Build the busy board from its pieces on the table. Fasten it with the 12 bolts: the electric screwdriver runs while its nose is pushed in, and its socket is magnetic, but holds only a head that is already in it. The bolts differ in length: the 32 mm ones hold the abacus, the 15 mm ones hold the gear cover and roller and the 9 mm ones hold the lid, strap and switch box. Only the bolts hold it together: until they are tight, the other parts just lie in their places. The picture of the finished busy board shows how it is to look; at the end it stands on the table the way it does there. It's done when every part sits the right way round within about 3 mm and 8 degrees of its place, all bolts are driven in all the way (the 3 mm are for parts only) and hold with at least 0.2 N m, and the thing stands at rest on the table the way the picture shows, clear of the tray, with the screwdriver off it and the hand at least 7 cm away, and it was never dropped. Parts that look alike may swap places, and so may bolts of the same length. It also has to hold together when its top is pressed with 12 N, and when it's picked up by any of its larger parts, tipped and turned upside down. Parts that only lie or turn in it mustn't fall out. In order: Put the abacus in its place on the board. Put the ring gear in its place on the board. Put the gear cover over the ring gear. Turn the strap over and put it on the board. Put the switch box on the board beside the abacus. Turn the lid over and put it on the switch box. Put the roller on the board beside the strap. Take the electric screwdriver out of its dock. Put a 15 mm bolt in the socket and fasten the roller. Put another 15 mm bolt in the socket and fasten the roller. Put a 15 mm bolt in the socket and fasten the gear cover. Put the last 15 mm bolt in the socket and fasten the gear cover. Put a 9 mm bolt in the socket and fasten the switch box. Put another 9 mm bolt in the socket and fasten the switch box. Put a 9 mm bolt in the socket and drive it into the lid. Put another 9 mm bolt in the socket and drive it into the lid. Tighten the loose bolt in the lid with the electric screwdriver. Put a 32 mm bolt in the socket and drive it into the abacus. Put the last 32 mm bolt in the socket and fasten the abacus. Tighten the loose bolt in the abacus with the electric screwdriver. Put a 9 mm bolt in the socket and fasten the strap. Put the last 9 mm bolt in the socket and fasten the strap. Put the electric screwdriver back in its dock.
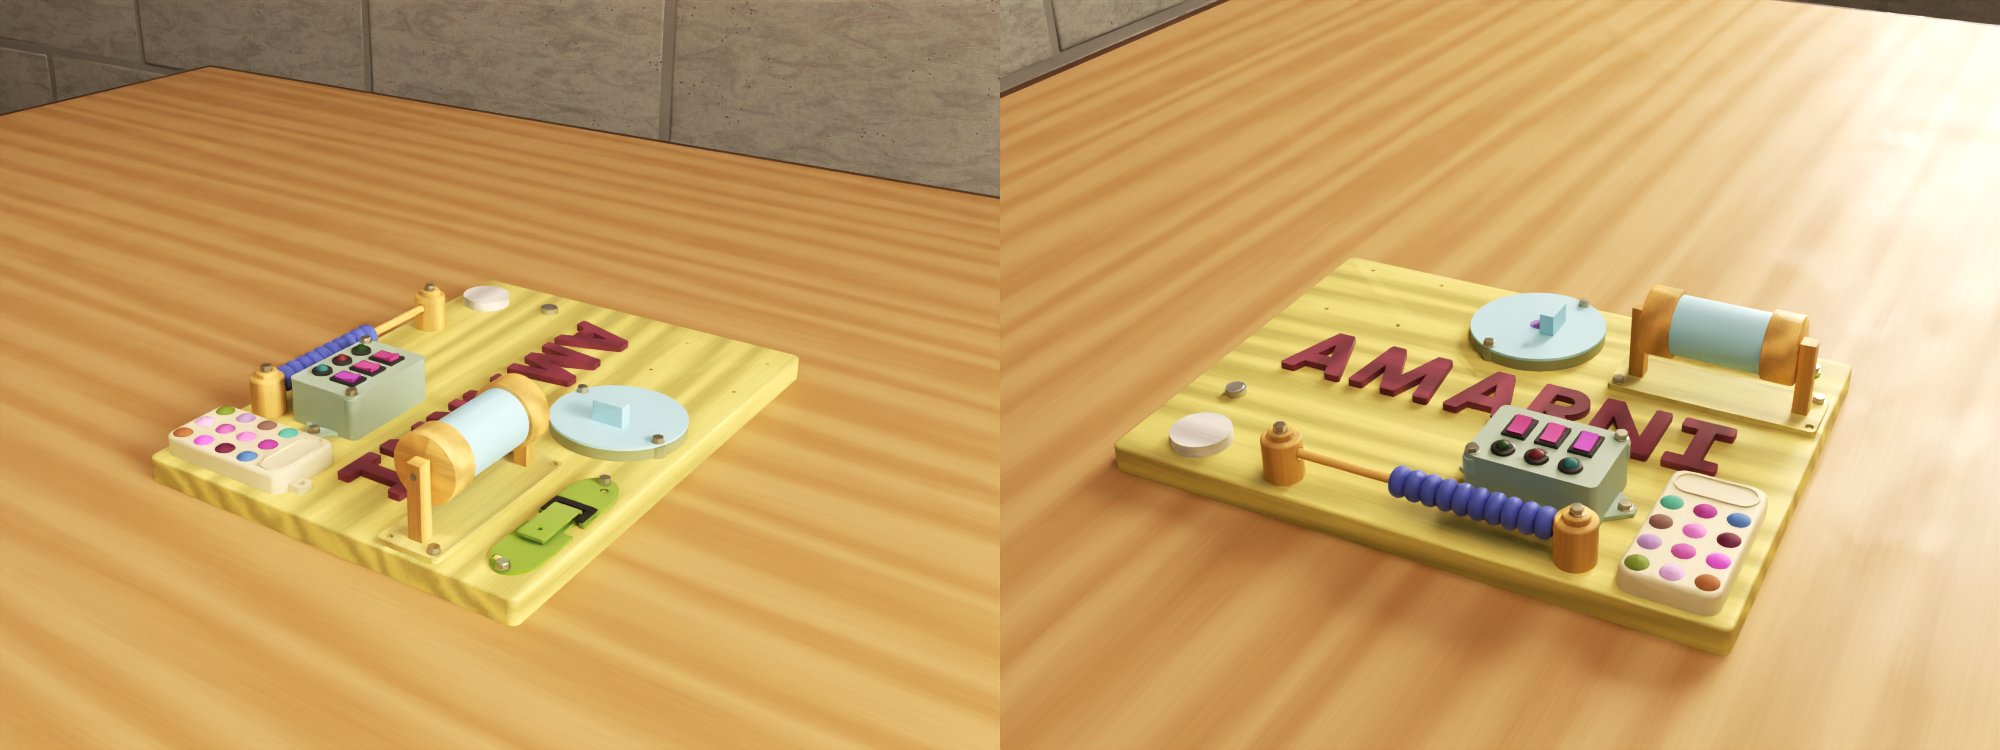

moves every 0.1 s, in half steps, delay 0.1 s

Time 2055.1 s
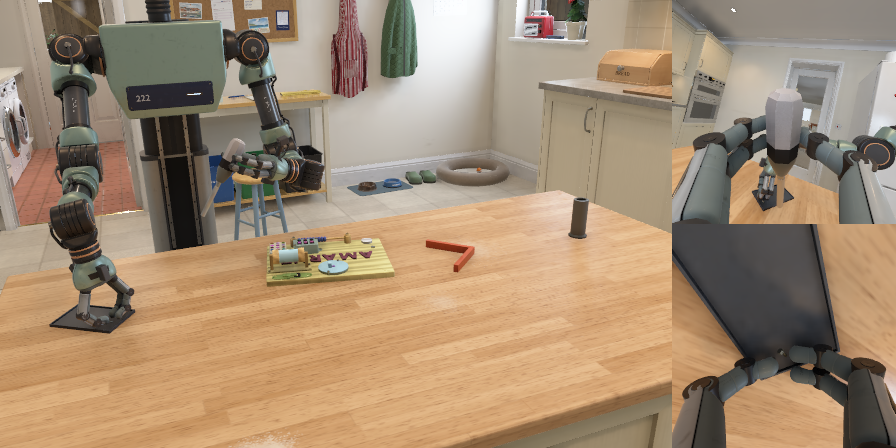C520 R375654529518598499555491583011t500486629i512513631m488513631e340588605 L437583581430465438440482578027t500522644i512477646m488478646e454606693

R499502502
R499504502
R499504502
R499504502
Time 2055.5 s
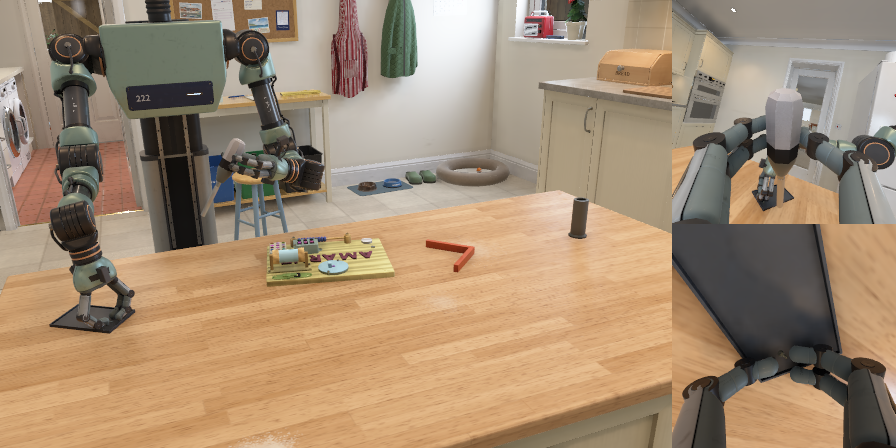C520 R376655529518598499555491583011t500486629i512513631m488513631e340588604 L437583581430465437440482578027t500522644i512477646m488477646e454606693

R499498502
hold
hold
hold
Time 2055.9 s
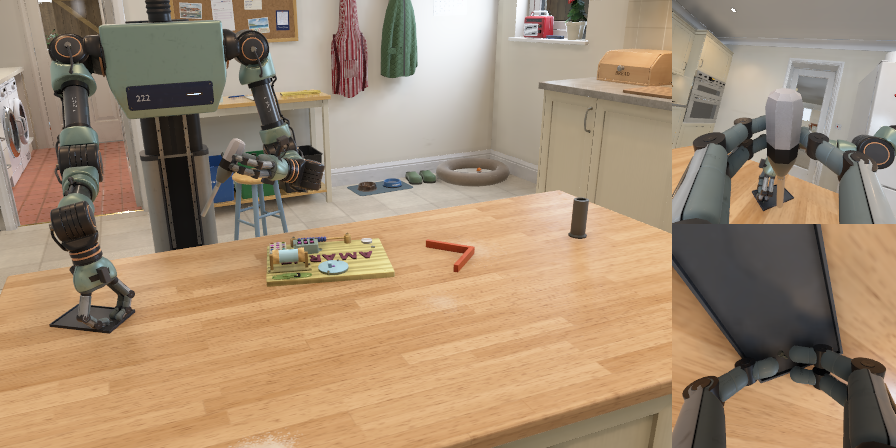C520 R376655529518598499555491583010t500486629i512513631m488513631e340588604 L437583581430465437440482578027t500522644i512477646m488477646e454606693

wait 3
Rt500499501
Rt500504501i500495500m500495500
R497502503t500504500
Rt500505500i500495500m500495500
R499502504t500504500i500495500m500495500
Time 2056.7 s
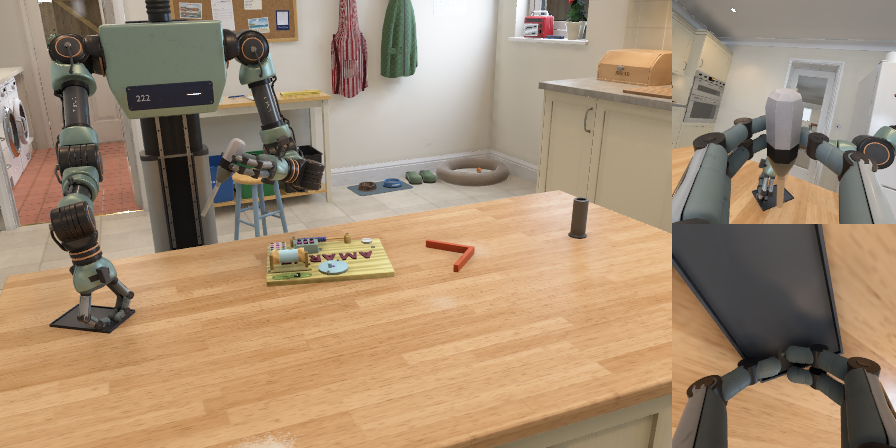C520 R375656529518598499555491583003t500489630i512509631m488510631e340588604 L437583581430465438440482578027t500522644i512477646m488478646e454606693

R499502502t500504500i500495500m500495500
Rt500504500
Rt500501499i500499500m500498499
Rt500503498i500498499m500497498
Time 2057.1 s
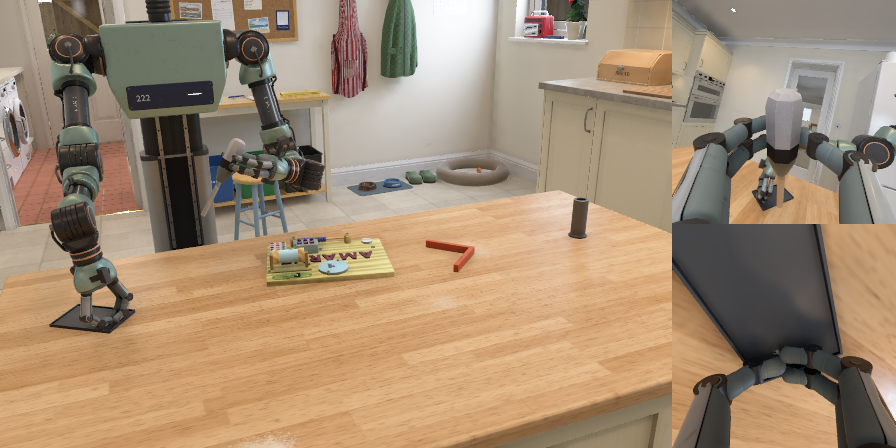C520 R376656529518598499555491583000t500493630i512504630m488505631e340588604 L437583581430465438440482578027t500522644i512477646m488477646e454606693

Rt500504497i500497499m500496498
hold
hold
hold
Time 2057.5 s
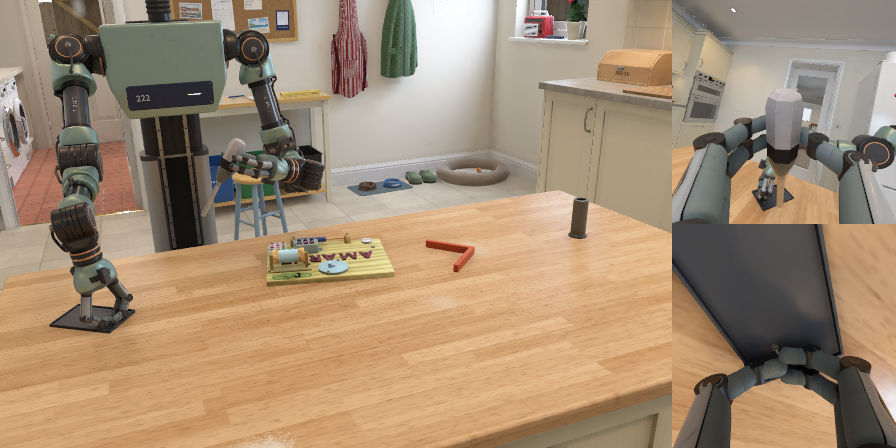C520 R376656529518598499555491583000t500495628i512503629m488503630e340588604 L437583581430465438440482578027t500522644i512477646m488478646e454606692

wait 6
R499494502
R499488502
R499480502i500498499
R501474504501502498500
R505470512505516495500
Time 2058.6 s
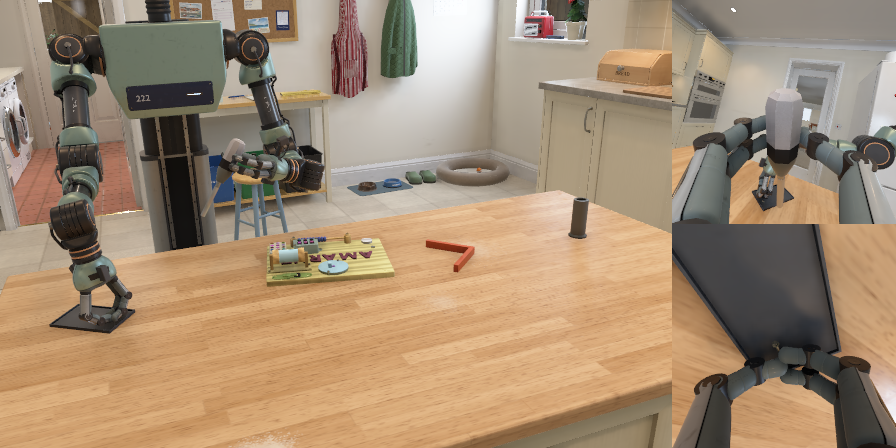C520 R376654529518598499555491583000t500495629i512503630m488503630e340588604 L437583580430465437440482578027t500522644i512477646m488477646e454606693

R510470517510532492500
R514474524515546490500
R517480529518554488500
R518484532520558487500
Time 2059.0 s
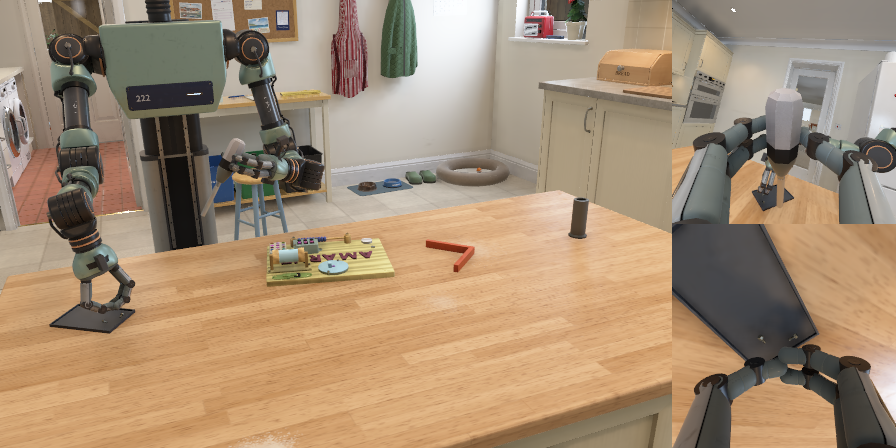C520 R378648532523597501571482568000t500495629i512503629m488503630e339590607 L437583581430465438440482578027t500522644i512477646m488477646e454606693

R521482530523558485500
R521482530526556488500
R521484530528556489500
R523486529528556489500
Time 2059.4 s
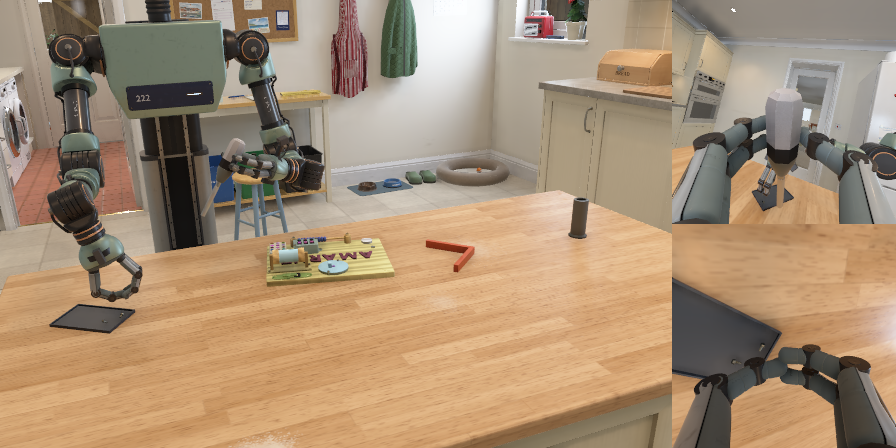C520 R383644538533594505590467528000t500495629i512503629m488503630e338593611 L437583581430465438440482578027t500522644i512477646m488478646e454606693

R521486530530556489500
R521484530532554490500
R519482528534554490500
R519486528534552490500
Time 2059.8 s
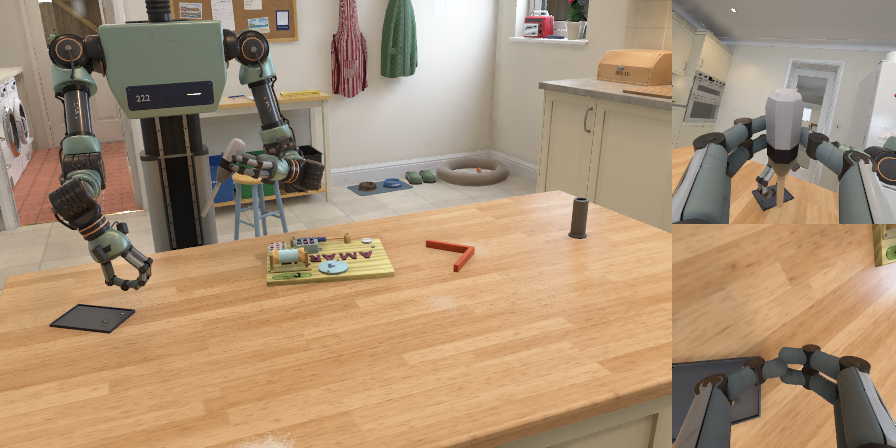C520 R388641544544589509589459480000t500495629i512503629m488503630e337596614 L437583581430465438440482578027t500522644i512477646m488477646e454606693

R519488530535552493500
R520486532537552493500
R520484532539550494500
R520484532541548494500
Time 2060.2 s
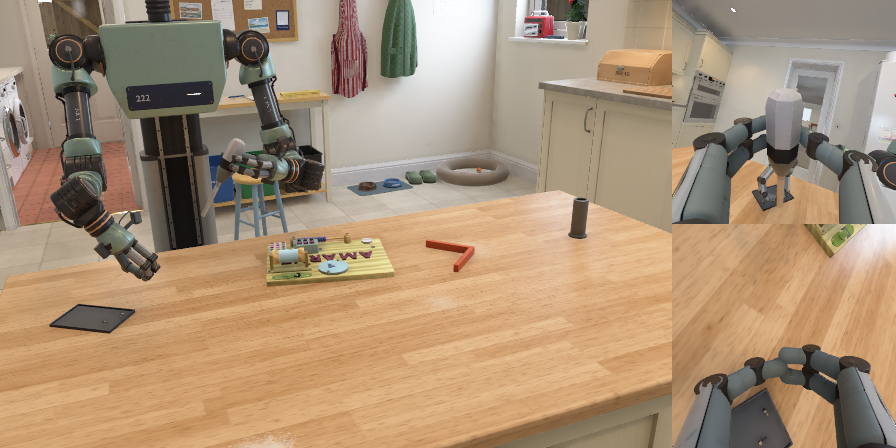C520 R393639550553584513570465438000t500495629i512503629m488503630e336598618 L437583581430465438440482578027t500522644i512477646m488477646e454606692

R523484531543548495500
R523484531545548495500
R521482530545546495500
R521482530547544496500
